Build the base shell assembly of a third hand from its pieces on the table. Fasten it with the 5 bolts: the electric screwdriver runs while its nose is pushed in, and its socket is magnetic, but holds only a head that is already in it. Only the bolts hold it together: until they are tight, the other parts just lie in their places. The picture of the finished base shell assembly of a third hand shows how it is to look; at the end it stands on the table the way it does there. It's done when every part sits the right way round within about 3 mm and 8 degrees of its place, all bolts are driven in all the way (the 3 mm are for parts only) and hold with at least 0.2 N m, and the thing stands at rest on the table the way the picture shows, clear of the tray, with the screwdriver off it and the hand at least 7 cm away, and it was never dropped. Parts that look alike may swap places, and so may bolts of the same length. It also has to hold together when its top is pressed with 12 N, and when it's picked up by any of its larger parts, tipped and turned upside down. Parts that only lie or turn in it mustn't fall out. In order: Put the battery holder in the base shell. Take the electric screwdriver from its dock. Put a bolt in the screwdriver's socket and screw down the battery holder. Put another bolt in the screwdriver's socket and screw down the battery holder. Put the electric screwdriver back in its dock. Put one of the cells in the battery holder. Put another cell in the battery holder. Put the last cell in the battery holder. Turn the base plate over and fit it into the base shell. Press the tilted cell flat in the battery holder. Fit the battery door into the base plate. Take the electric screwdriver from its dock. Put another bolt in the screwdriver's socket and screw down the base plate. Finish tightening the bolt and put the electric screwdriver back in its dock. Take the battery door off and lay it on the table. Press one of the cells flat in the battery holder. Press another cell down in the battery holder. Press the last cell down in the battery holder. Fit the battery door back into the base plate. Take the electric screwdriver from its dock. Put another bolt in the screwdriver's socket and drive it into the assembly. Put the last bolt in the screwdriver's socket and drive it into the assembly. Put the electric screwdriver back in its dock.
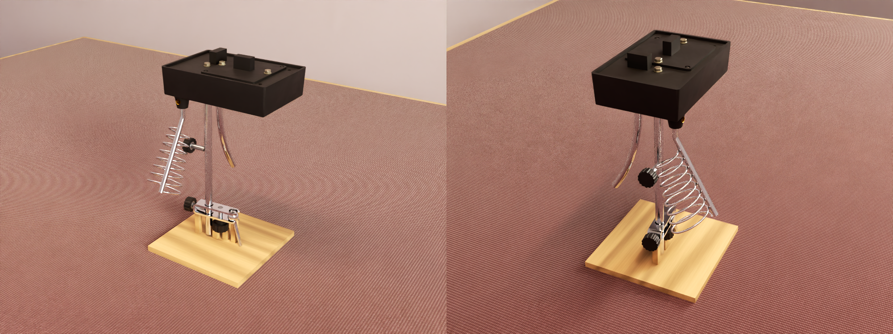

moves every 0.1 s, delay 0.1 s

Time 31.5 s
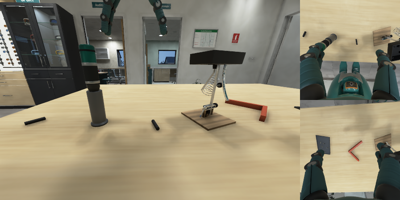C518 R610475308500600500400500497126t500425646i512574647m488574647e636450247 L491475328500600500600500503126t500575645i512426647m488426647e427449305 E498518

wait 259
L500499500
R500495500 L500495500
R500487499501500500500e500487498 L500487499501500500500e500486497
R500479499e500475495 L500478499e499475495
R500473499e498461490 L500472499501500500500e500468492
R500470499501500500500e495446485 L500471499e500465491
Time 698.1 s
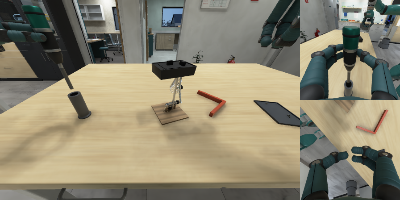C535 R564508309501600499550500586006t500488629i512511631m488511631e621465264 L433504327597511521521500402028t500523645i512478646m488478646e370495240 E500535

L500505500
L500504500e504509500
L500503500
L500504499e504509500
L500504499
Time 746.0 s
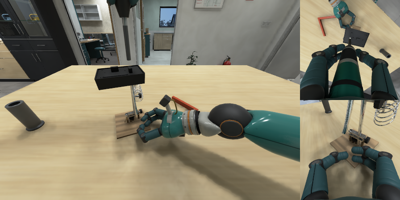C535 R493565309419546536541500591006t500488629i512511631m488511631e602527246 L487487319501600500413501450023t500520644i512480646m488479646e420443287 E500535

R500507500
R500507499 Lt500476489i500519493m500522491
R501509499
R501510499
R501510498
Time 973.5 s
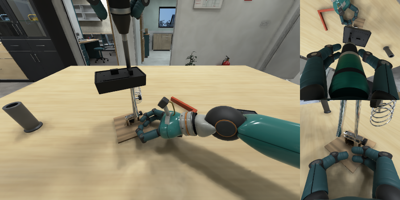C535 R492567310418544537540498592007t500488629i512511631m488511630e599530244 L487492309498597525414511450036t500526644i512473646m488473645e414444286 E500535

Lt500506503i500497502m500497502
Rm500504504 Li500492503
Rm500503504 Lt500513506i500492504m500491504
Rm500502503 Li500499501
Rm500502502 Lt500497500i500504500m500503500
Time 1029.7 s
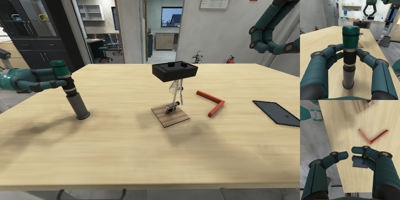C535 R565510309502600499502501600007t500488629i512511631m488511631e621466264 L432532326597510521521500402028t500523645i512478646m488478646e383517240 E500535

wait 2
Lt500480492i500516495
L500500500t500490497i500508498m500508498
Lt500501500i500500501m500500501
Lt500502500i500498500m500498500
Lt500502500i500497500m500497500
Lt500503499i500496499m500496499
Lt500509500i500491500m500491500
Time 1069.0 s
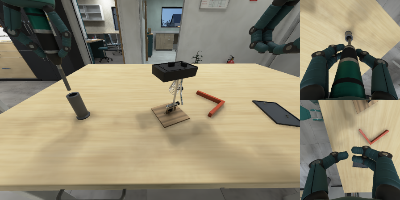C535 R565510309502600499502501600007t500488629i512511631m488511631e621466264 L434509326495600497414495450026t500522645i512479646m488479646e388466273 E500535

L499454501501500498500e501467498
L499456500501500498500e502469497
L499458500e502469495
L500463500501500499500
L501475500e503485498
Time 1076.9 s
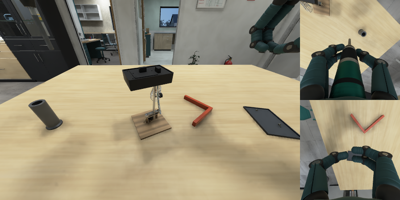C535 R565510309502600499502501600007t500488629i512511631m488511631e620465263 L434481327500600500414500449026t500522645i512479646m488479646e387444270 E500535

B505491500
hold
hold
hold
hold
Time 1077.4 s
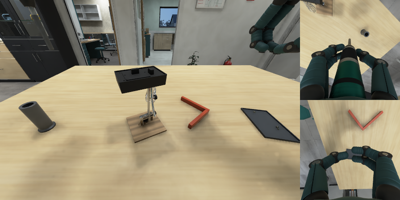C535 R565510310502600499502501600007t500488629i512511631m488511631e621466264 L434481327500600500414500449026t500522645i512479646m488479646e389444271 E500535

hold
hold
hold
hold
hold
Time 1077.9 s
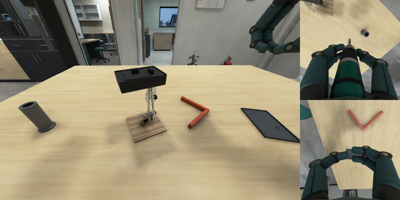C535 R565510309502600499502501600007t500488629i512511631m488511631e621465264 L434481327500600500414500449026t500522645i512479646m488479646e389444271 E500535

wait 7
R497503499501501502500 L505499499
R490511497502504506500 L516499498
R482521495503507510500 L529499496
R475531493505510515500 L541498494e519491512
R470536491507512518500 L550498492e524487514
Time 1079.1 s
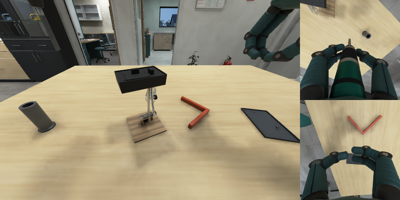C535 R561515308494600502508499600007t500488629i512511631m488511631e623469262 L441481326500600500414500449026t500522645i512479646m488479646e392444273 E500535

R469538489507513519500 L553499491
R468538489507513520500 L552501491499500500500
R467537490507512520500 L551499493e533496516
R466538490507512520500 L551500494
R466538490507513520500 L550501493500500499500
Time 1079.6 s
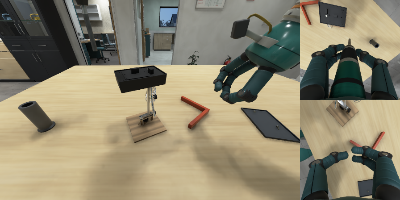C535 R542535304462591519532493595007t500488629i512511631m488511631e627484252 L469481321499600500414499449026t500522645i512479646m488479646e408440282 E500535

R466539489507513520500 L550501493
R466538489507513520500 L549500492e539495510
R467535492506512518500 L543502493
R468529501505508512500 L528511496
R468523510503505507500 L514514499499500499500
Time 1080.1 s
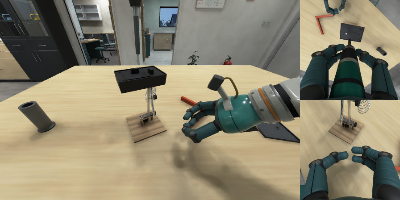C535 R523555299440569540555499584007t500488629i512511631m488511631e622512237 L495483317500600499414499449026t500522645i512479646m488479646e428439288 E500535

R469518517 L504509500
R473514518
R478512515
R485510510 L500499500
R493505505
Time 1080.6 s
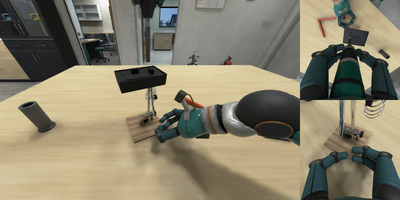C535 R508565307438565544558500581007t500488629i512511631m488511631e607526241 L499487317500600499414500449026t500522645i512479646m488479646e431441289 E500535

hold
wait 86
Lm500508498
hold
R500502500
R500505500 Li500506499
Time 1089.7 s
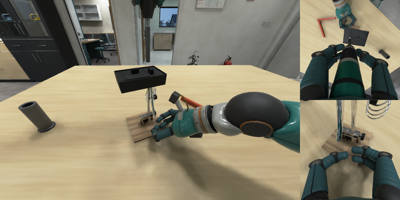C535 R506566308438565545558500581007t500488629i512511631m488511631e605527242 L499487317500600498414500449026t500522645i512479646m488479647e431441289 E500535

R500507500
R500508499
R501510499 Lt500492497i500505498m500507497
R501511498m500501503
Lt500493498m500506498
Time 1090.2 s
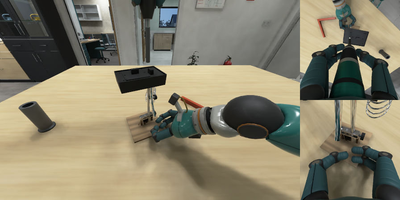C535 R506567309438564545558499581006t500488629i512511631m488510628e605527241 L499487317500600498414500449026t500522645i512479647m488479646e431442289 E500535

Lt500492497m500507498
Rm500502505 Lt500490496i500507498m500509497
hold
Rm500503506e493511488
R501512498m500503506 Lt500490496i500508498
Rm500504507 Lt500489496m500510497
hold
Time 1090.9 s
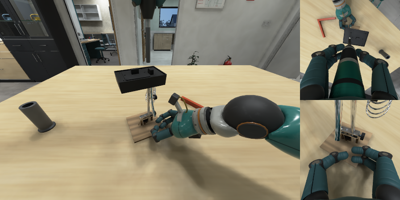C535 R506567309438564546558499581006t500488629i512511631m488510628e603530239 L499487317500600498414500449025t500521645i512479646m488479646e431442290 E500535

hold
Rm500505507
Rm500506508
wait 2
R500512498m500507508
hold
Rm500508508
L500501500
L500504499
Rm500509509 L500506500m500509497
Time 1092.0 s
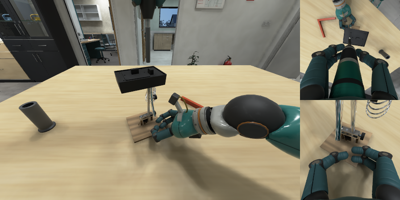C535 R506567309438564546558498581006t500488629i512511631m488510629e603530239 L499487317500600499414500449025t500521645i512479646m488479646e431442290 E500535

L500505501
L500504500
Rm500509509 L500502500
L499501501
Rm500510509
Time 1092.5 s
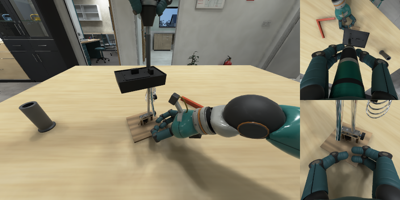C535 R506567309438564546558499581006t500488629i512511631m488510630e603530239 L499490316500600499414500449025t500521645i512479646m488479646e430443290 E500535

hold
hold
Rm500511509
L500499501
hold
hold
Rm500511509
Rm500512509
hold
Lt500490496
hold
hold
hold
Rm500512510 Lt500489496m500510497
Li500508497
Rm500513510
hold
hold
Lt500488496
Li500509498
hold
hold
hold
Rm500514510 Lt500489496i500508497
hold
Lm500509497
Lt500490497i500507498
hold
Lt500489496
hold
hold
Lt500490497
Rm500514510
hold
hold
hold
Lm500508498
hold
hold
Lt500491497
Rm500515510 Li500507498
hold
Li500506498
Lt500492497
hold
hold
hold
Lt500491497i500507498
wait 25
Rm500514511
hold
hold
L500501502
R500512500 L500502502
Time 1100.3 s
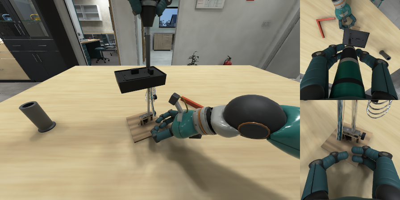C535 R506567309438564545558499581007t500488629i512511631m488511631e603530239 L499490316500600499414500449026t500522645i512479647m488479646e430443290 E500535

hold
Rm500514510
L500501501
hold
Rm500514509
L499501502
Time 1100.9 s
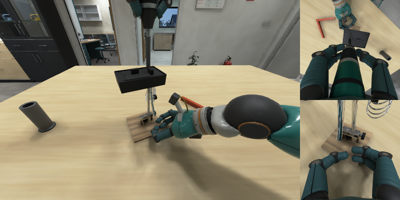C535 R506567309438564545558499581007t500488629i512511631m488511631e603530239 L499491317500600499414500449026t500522645i512479647m488479646e430444290 E500535

hold
L500501501
Rm500511507 Lt500491497i500508497
hold
Rm500510507 Li500507498m500508498
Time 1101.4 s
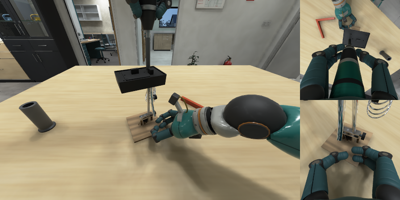C535 R506567309438564545558499581007t500488629i512511631m488512632e603530239 L499491317500600499414500449025t500521645i512480646m488478647e430444290 E500535

R501512500
Rm500510507 Le502521505
hold
Rm500509507 L499501502500500500500
Rm500509507 Lt500492497i500506498
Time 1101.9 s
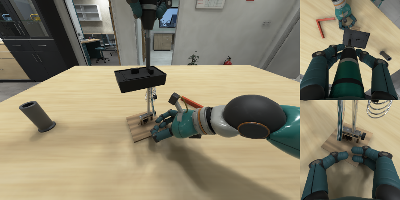C535 R506567309438564545558499581007t500488629i512511631m488512631e603530239 L499491316501600498414500449025t500521645i512480647m488478647e431449291 E500535

L500501501t500492498
L500502501
hold
Rm500508507 Lm500507498
hold
Lt500493498i500505499
Rm500508506
Lm500506498e501508501
hold
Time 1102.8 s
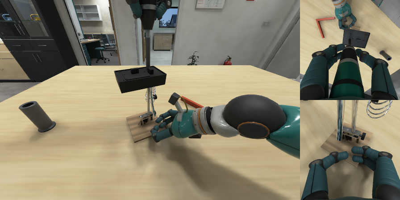C535 R506567309438564545558499581007t500488629i512511631m488512631e603530239 L499491317500600499414500450026t500521645i512480647m488478647e431449291 E500535

Rm500507506 L500503501e500500500
R501512499 L500504501
Le499494499
L500504502
hold
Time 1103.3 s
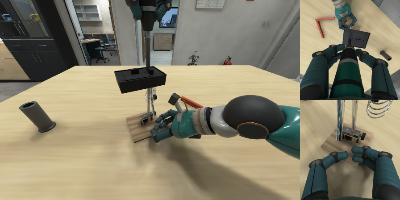C535 R506567309438564545558499581007t500488629i512511631m488512631e603530239 L499492317500600499414500450025t500521645i512480647m488478647e431450291 E500535

hold
hold
Rm500506506
hold
hold
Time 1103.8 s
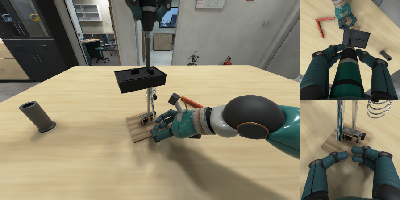C535 R506567309438564545558499581007t500488629i512511631m488512631e603530239 L499492317500600499414500449025t500521645i512480647m488478647e431449291 E500535

L500503501
hold
hold
hold
Rm500505506
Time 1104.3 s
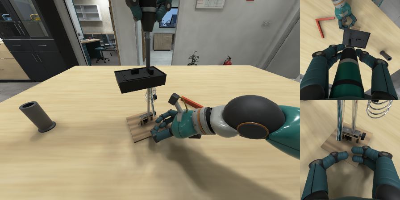C535 R506567309438564545558499581007t500488629i512511631m488512631e603530239 L499492317500600499414500450025t500521645i512480647m488478647e431449291 E500535

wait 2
Lt500490497i500506498m500508498
L500504502t500482493i500513496m500514496
Lt500475489i500519493m500520493
hold
L500504501m500520493
Li500517494m500519493
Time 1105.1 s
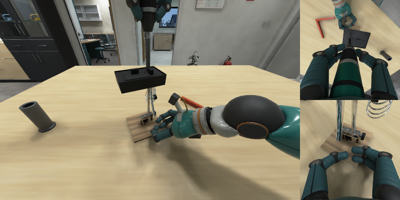C535 R506567309438564546558499581007t500488629i512511631m488511631e603530239 L499493317500600499414500450023t500520645i512481646m488479646e431449291 E500535

Lt500477490i500516494m500518494
Lt500478490
Rm500505506 L500504501
Li500515494m500517494
hold
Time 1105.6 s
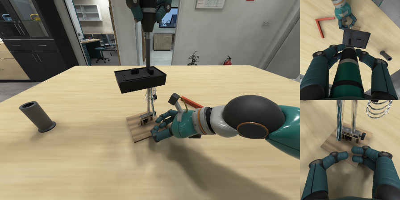C535 R506567309438564546558499581007t500488629i512511631m488511631e603530239 L499493317500600499414500450023t500520645i512481646m488479647e431450291 E500535

L499504502
Li500515495
L500504501
L500504501m500518494
hold
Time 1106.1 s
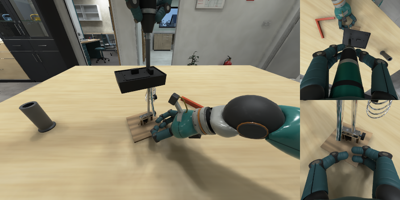C535 R506567309438564546558499581007t500488629i512511631m488511631e603530239 L499493317500600499414500450023t500520645i512481646m488479647e430450291 E500535

hold
L500504502
hold
L500504501
L500505501m500517494
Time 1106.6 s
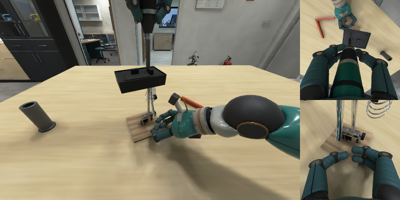C535 R506567309438564546558499581007t500488629i512511631m488511631e603530239 L499493317500600499414500450023t500520645i512481646m488479647e431450291 E500535

hold
hold
R501513499
hold
hold
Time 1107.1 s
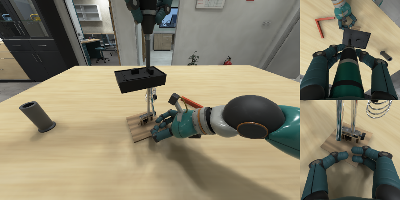C535 R506567309438564546558499581007t500488629i512511631m488511631e603530239 L499494317500600499414500450023t500520645i512481646m488479646e431450291 E500535

Lt500481492i500516493m500520492
Lt500485494m500525491
L500505509t500489497i500504498m500522492
Rm500504502 Lt500496500i500499502m500512496
R502510499 L498502501t500502503i500497503m500505499
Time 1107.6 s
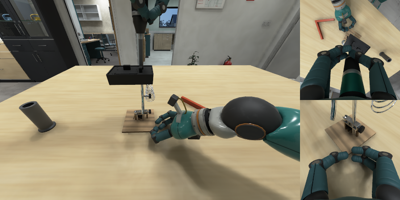C535 R506568309438564545558499581006t500488629i512511631m488510632e603530239 L500494316501600496414499449000t500505639i512496641m488488644e431450291 E500535

R502511499 Lt500506504i500495503m500497502
R503511499 L500502501t500513506i500489504m500490504
L501500501500500500500t500512504
R503511498m500506504 Lm500493502
hold
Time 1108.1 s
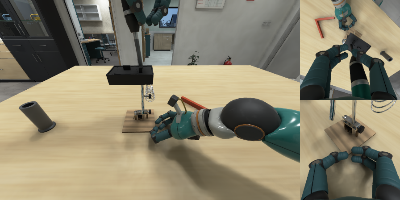C535 R505569309437563545558499581006t500488629i512511631m488510630e603530239 L499494317500600499414500449011t500515645i512486646m488486646e430450291 E500535

Lt500501500i500499500
Rm500506504
Rm500507504
R503512498
R504513499
Rm500507505
R504513498
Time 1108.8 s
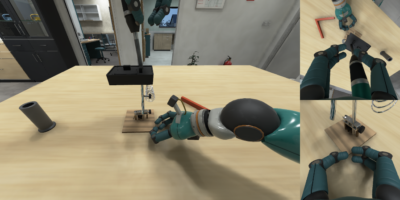C535 R505569309437563545558499581006t500488629i512511631m488510629e603530239 L499494317500600499414500449018t500518645i512483647m488484647e431450291 E500535

Rm500507506
L500501501
hold
Rm500508507
hold
hold
Rm500508507
hold
hold
Rm500508507
hold
Rm500509508
hold
hold
hold
hold
hold
Rm500510508
hold
hold
hold
hold
Rm500511508
hold
hold
hold
hold
hold
hold
Rm500512508
hold
hold
hold
hold
Rm500512508
hold
hold
hold
hold
Rm500513508
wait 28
Rm500513509
hold
Lt500501500i500499500m500499500
L500499501t500509500i500491500m500491500
L500497501t500508500i500492500m500492500
